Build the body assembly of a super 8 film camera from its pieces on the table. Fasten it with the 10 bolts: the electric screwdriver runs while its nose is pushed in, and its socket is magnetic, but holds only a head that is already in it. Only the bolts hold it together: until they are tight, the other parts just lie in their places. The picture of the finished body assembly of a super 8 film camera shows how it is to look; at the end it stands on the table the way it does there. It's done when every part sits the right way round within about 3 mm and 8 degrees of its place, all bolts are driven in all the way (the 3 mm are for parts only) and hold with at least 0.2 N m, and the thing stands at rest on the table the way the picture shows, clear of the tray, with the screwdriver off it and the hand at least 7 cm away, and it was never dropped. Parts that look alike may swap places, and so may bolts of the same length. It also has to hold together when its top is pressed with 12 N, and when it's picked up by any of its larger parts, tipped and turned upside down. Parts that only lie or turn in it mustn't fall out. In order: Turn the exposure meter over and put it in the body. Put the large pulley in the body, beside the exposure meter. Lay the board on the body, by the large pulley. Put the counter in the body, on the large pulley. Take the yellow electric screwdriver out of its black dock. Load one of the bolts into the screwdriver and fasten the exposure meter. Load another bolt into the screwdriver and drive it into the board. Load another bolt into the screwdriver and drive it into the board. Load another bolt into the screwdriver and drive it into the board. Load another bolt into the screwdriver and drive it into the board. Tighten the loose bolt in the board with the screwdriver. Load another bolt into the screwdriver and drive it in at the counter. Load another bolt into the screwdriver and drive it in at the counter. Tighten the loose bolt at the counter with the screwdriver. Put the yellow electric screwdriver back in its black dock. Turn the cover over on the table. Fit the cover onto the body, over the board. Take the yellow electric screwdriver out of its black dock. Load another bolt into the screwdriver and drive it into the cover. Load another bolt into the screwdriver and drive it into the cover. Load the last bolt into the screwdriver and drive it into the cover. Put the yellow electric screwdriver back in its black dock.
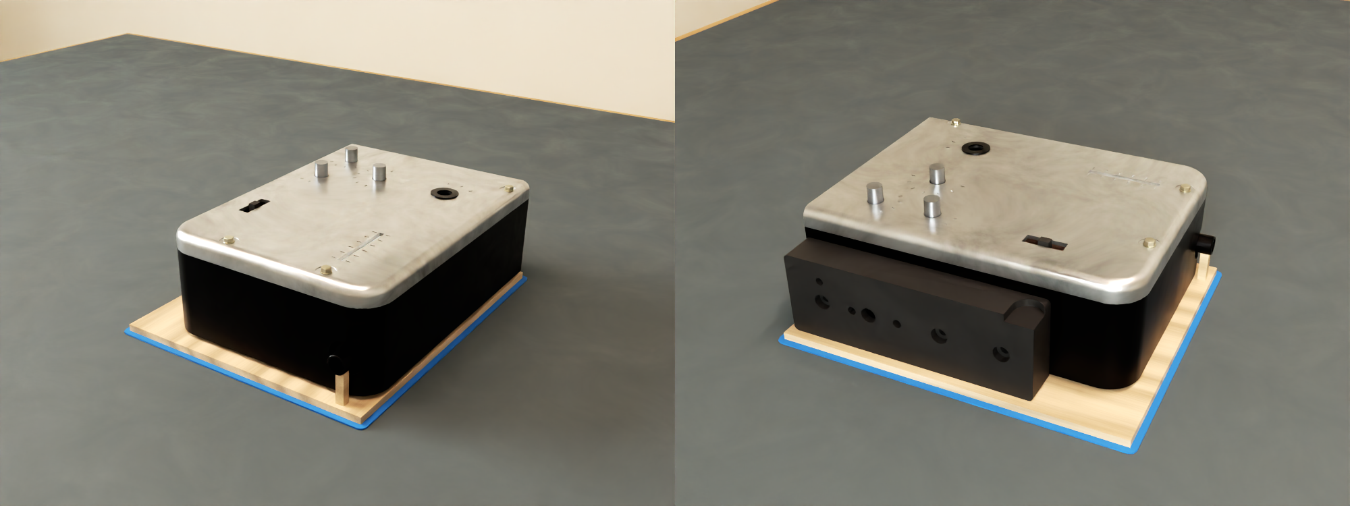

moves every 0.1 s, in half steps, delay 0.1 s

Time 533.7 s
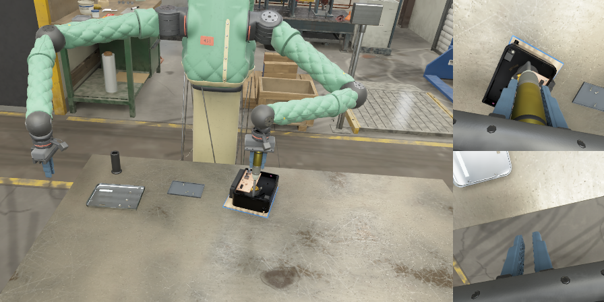C531 R343722560500600500494500400014e318624679 L541711574498600501400498505034e644658647

L502506502
hold
hold
L504506503
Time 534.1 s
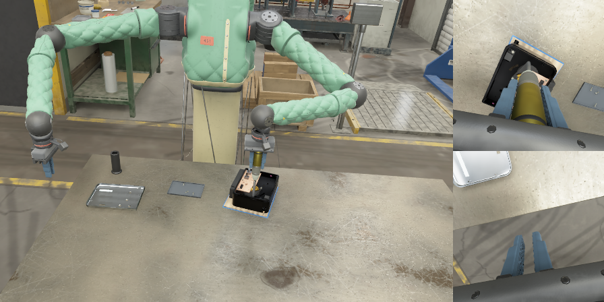C531 R343722560500600500494500400014e318624679 L541711574498600501400498505034e644658647

hold
hold
hold
hold
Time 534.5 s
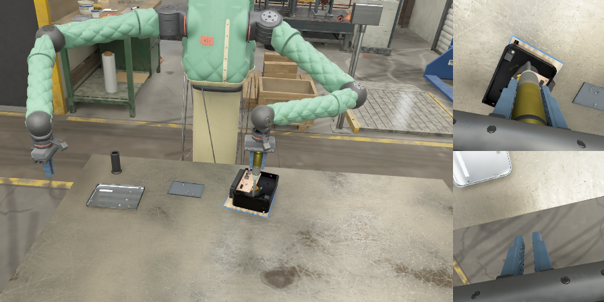C531 R343722560500600500494500400014e318624679 L541712574498600501400498505034e644658647

hold
L504506503
hold
hold
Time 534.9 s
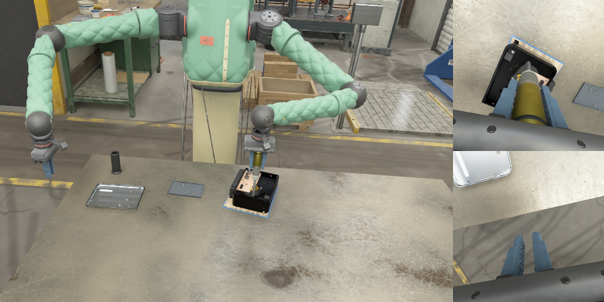C531 R343722560500600500494500400014e318624679 L541712574498600501400498505034e644658647

hold
hold
hold
hold
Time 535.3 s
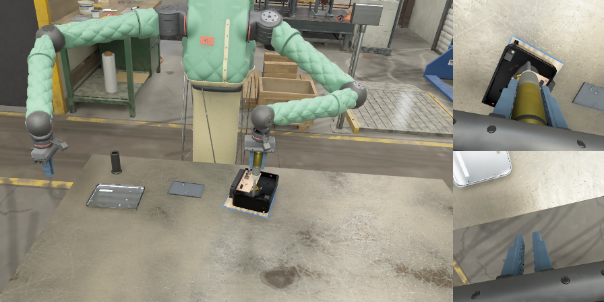C531 R343722560500600500494500400014e318624679 L541712574498600501400498505034e644658647

hold
hold
hold
hold
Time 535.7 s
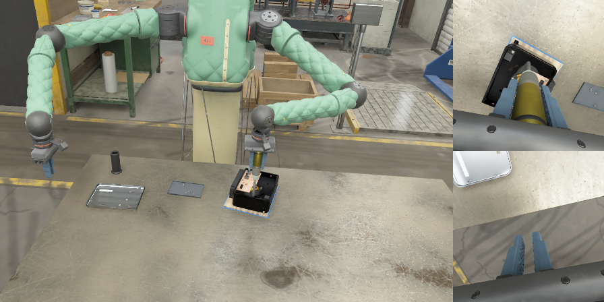C531 R343722560500600500494500400014e318624679 L541712574498600501400498505034e644658647

hold
hold
hold
hold
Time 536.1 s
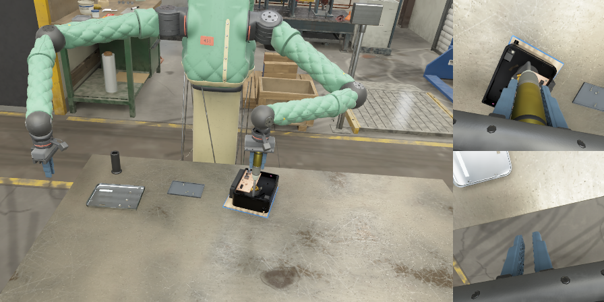C531 R343722560500600500494500400014e318624679 L541712574498600501400498505034e644658647

hold
hold
hold
hold
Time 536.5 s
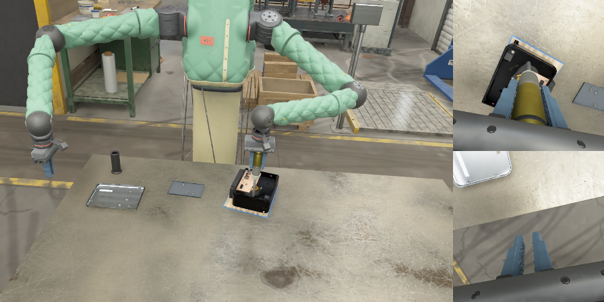C531 R343722560500600500494500400014e318624679 L541712574498600501400498505034e644658647

hold
hold
hold
hold
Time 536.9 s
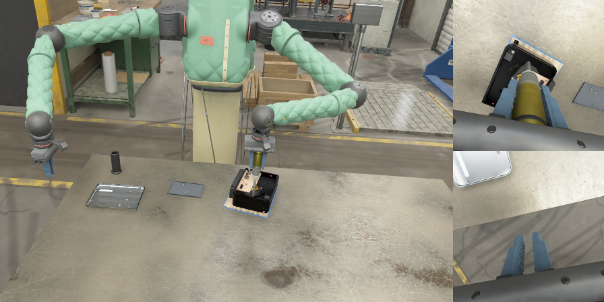C531 R343722560500600500494500400014e318624679 L541712574498600501400498505034e644658647

hold
hold
hold
hold
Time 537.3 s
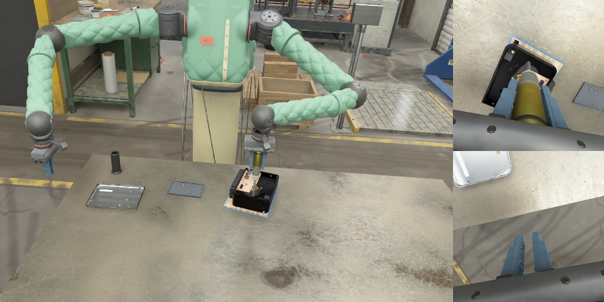C531 R343722560500600500494500400014e318624679 L541712574498600501400498505034e644658647

hold
hold
hold
hold
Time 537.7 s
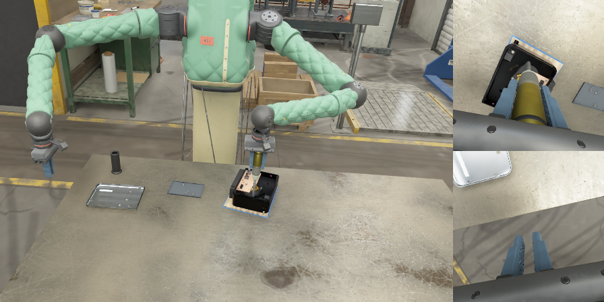C531 R343722560500600500494500400014e318624679 L541712574498600501400498505034e644658647

hold
hold
hold
hold
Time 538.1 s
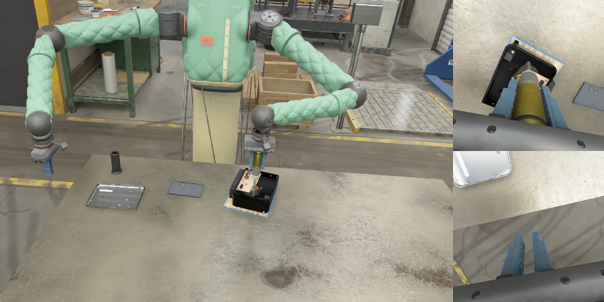C531 R343722560500600500494500400014e318624679 L541712574498600501400498505034e644658647

hold
hold
hold
hold
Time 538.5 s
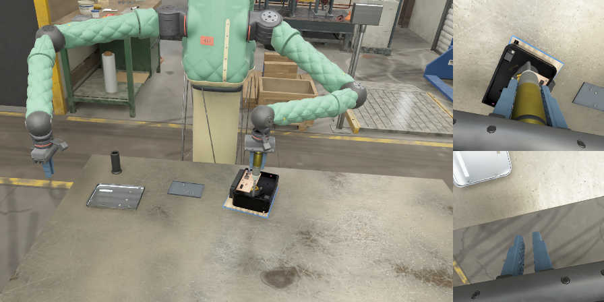C531 R343722560500600500494500400014e318624679 L541712574498600501400498505034e644658647

hold
hold
hold
hold
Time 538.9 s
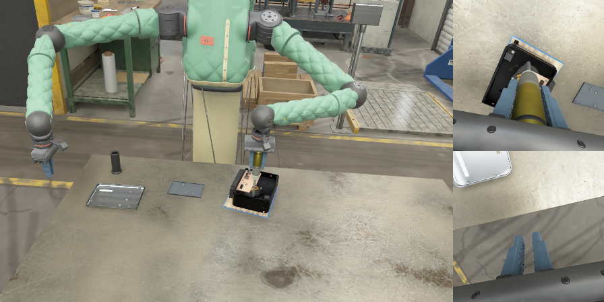C531 R343722560500600500494500400014e318624679 L541712574498600501400498505034e644658647

hold
hold
hold
hold
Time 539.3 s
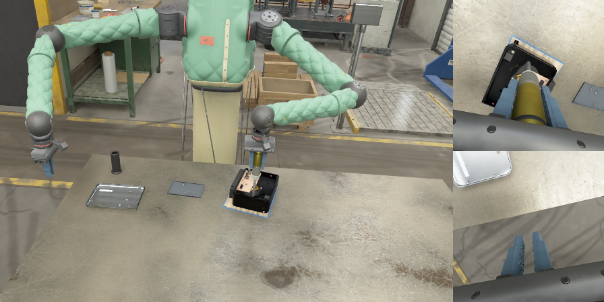C531 R343722560500600500494500400014e318624679 L541712574498600501400498505034e644658647

hold
hold
hold
L504502503
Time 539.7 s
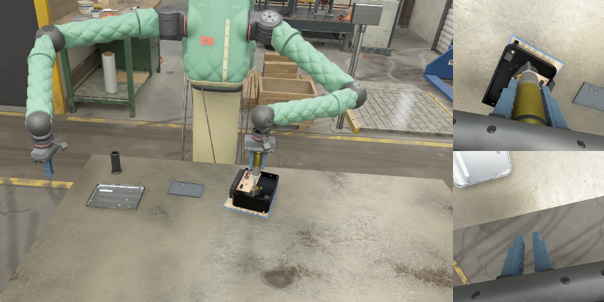C531 R343722560500600500494500400014e318624679 L541712574498600501400498505034e644658647

L504498503
L504490503
L504480503
L507470507
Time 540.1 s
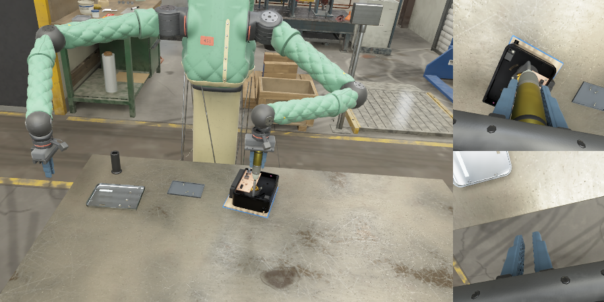C531 R343722560500600500494500400014e318624679 L541711574498600501400498505034e644658647

L514458514
L522464528
L528476539
L533490546
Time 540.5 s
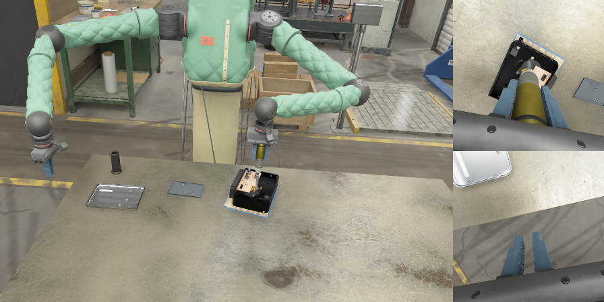C531 R343722560500600500494500400014e317624679 L544704578498600500400498505034e647656649

L531500546
L526508537
L518512525
L510514516
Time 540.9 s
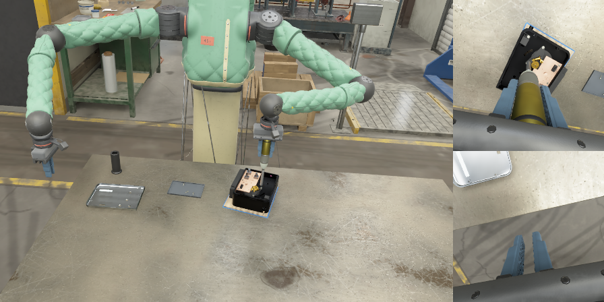C531 R343722560500600500494500400014e317624679 L550705586498600501400498505034e654655656

L503510507
L502504502
hold
hold
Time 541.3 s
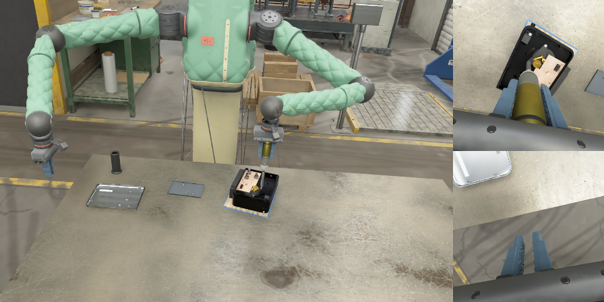C531 R343722560500600500494500400014e317624679 L550708587498600501400498505034e655656657

hold
hold
hold
L502496502
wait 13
L502498502
L502500502
L501502504
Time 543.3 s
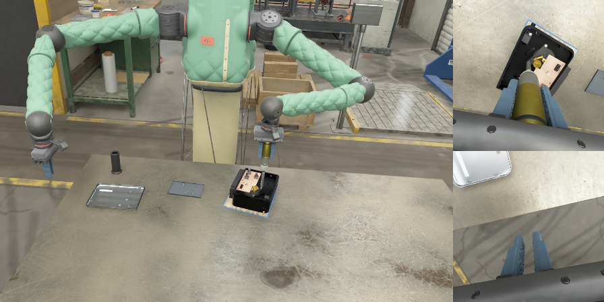C531 R343722560500600500494500400014e317624679 L550708587498600501400498505034e655656657

L501504504
L501502504
L504500503
hold
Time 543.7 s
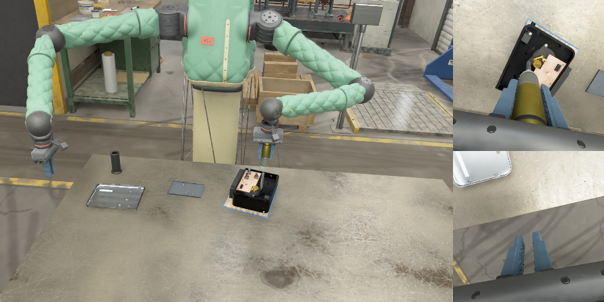C531 R343722560500600500494500400014e317624679 L550710587498600501400498505034e655656658

hold
hold
hold
hold
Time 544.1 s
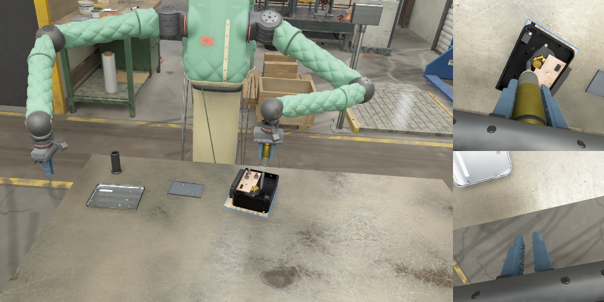C531 R343722560500600500494500400014e317624679 L550710587498600501400498505034e655656658

L502500502
L502502502
L502504502
hold
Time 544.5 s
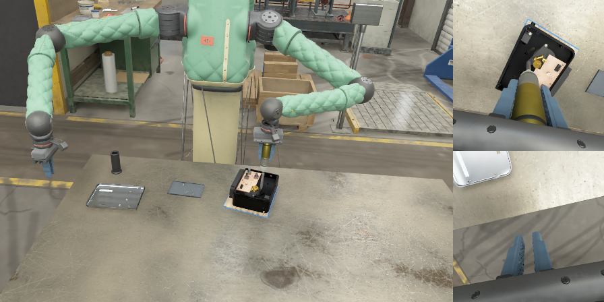C531 R343722560500600500494500400014e318624679 L550710587498600501400498505034e655656658

hold
L502504502
hold
hold
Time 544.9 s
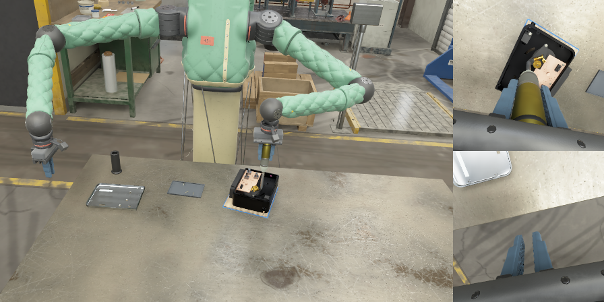C531 R343722560500600500494500400014e318624679 L550710587498600501400498505034e655657658

hold
L504504503
hold
hold
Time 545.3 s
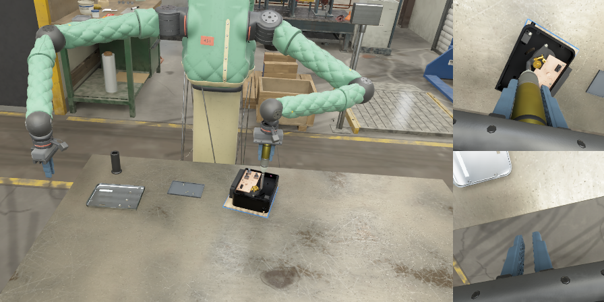C531 R343722560500600500494500400014e318624679 L550711587498600501400498505034e655657658

hold
hold
hold
L502502502
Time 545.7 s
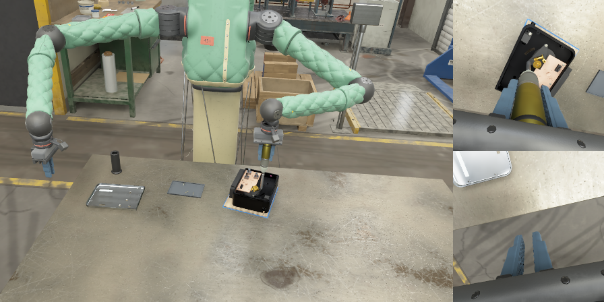C531 R343722560500600500494500400014e318624679 L550711587498600501400498505034e655657658

L501504504
hold
hold
L502506502
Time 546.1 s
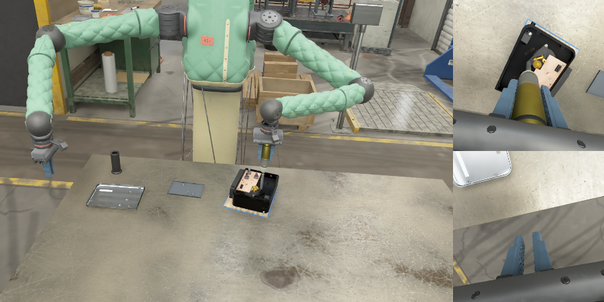C531 R343722560500600500494500400014e318624679 L550711587498600500400498505034e655657658

hold
hold
hold
hold
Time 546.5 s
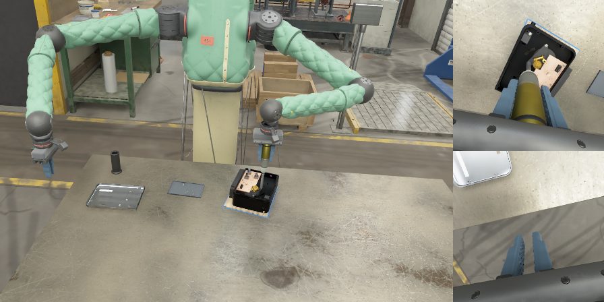C531 R343722560500600500494500400014e318624679 L550711587498600500400498505034e655657658

L504506503
hold
hold
hold
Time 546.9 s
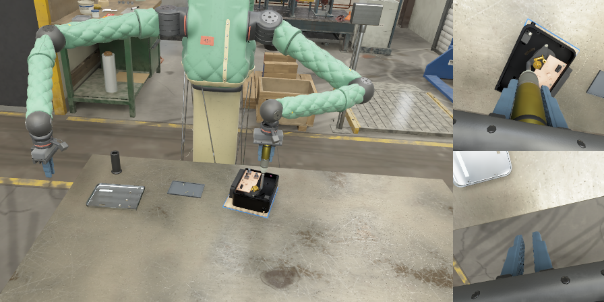C531 R343722560500600500494500400014e318624679 L550711587498600500400498505034e655657658

hold
L501506504
hold
hold
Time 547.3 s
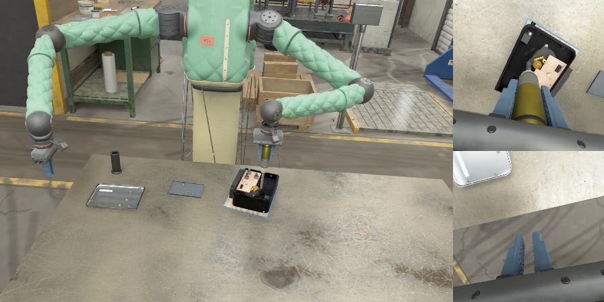C531 R343722560500600500494500400014e318624679 L550712587498600500400498505034e655657658

hold
hold
L502506502
hold
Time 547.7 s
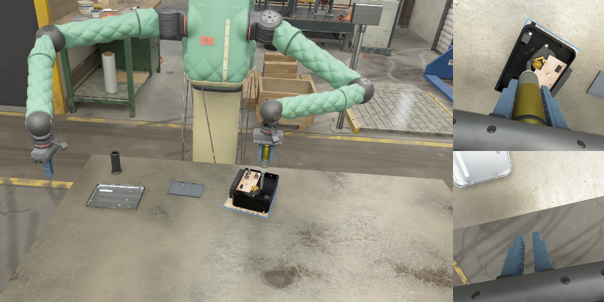C531 R343722560500600500494500400014e318624679 L550712587498600500400498505034e655657658

hold
hold
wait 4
Le457628529
hold
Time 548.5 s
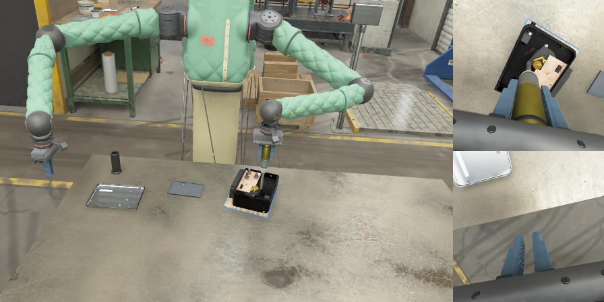C531 R343722560500600500494500400014e318624679 L550712587498600500400498505034e655657658

hold
hold
hold
hold
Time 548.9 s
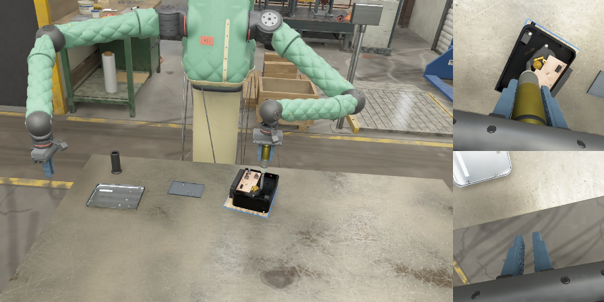C531 R343722560500600500494500400014e318624679 L550712587498600500400498506034e651672662

hold
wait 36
L504502503
L504498503
L503490505
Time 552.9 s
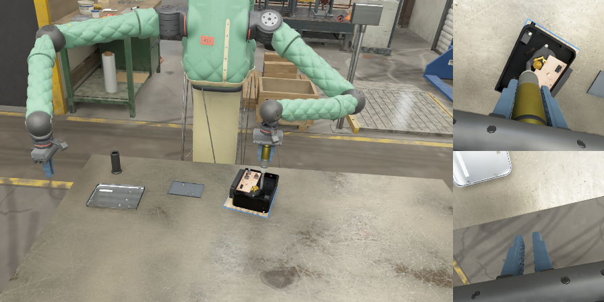C531 R343722560500600500494500400014e318624679 L550712587498600500400498506034e651672662

L501482504
L496476501
L488466500
L474472496
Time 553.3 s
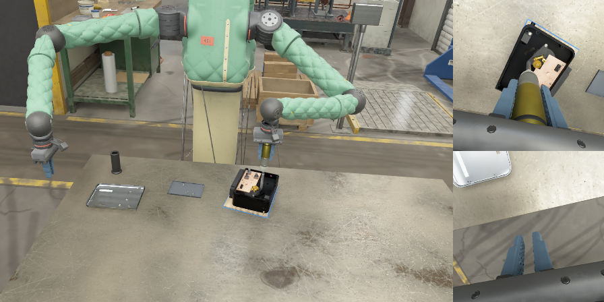C531 R343722560500600500494500400014e318624679 L550709587498600501400498505034e650672662

L461480491
L457492489
L458498487
L467504490
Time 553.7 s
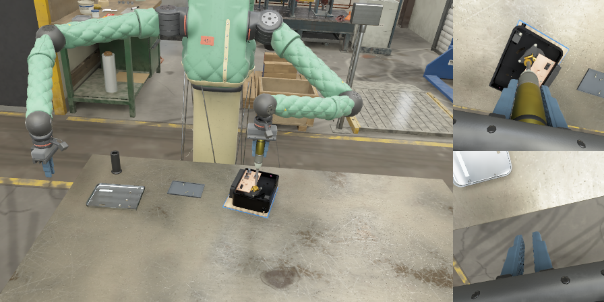C531 R343722560500600500494500400014e318624679 L542705585498600501400498506034e645673656

L478504496
L490504500
L497504504
hold
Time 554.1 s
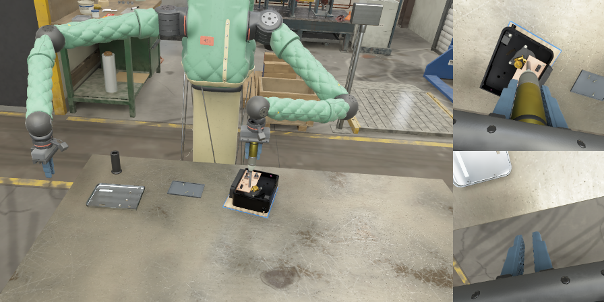C531 R343722560500600500494500400014e317624679 L537707584498600501400498505034e640675653

L502498502
hold
hold
hold
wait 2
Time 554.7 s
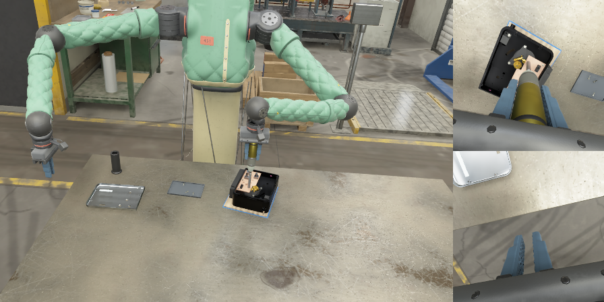C531 R343722560500600500494500400014e317624679 L536708584498600501400498505034e640675653

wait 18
L502498502
L504498503
L503500505
L503502505
L503504505
